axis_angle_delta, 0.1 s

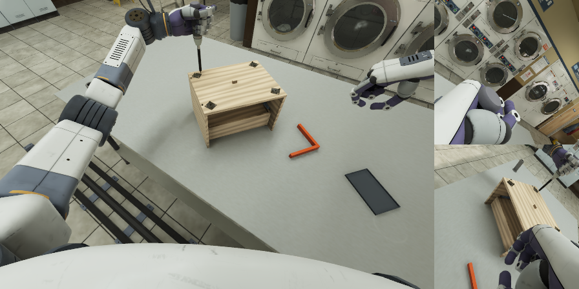R 480 -329 294, 0 0 -100, 34 94 0, 2, tips 18 34 107, 19 60 108, 6 44 74, -10 40 66, -21 39 59. L 711 59 391, -37 -93 -1, -93 37 -4, 0, tips 34 -65 102, 20 -40 66, 5 -39 66, -9 -35 62, -22 -33 59. Base. Camera 123 6 593, 58 5 -81, 8 -100 0

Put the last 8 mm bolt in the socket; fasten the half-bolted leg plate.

right position: 0.0 0.0 0.0; gripper: 0.2; thumb: 0.0 0.0 0.0; index: 0.0 0.0 0.0; middle: 0.0 0.0 0.0; ring: 0.0 0.0 0.0; little: 0.0 0.0 0.0
left position: -0.1 0.0 -0.3; rotation: 0.90 -0.43 0.04 0.3; thumb: -0.1 -0.2 -0.2; index: 0.0 -0.7 -0.8; middle: 0.0 -0.7 -0.9; ring: -0.2 -0.9 -0.8; little: 0.0 -0.8 -0.9
base: 0.0 0.0 0.0
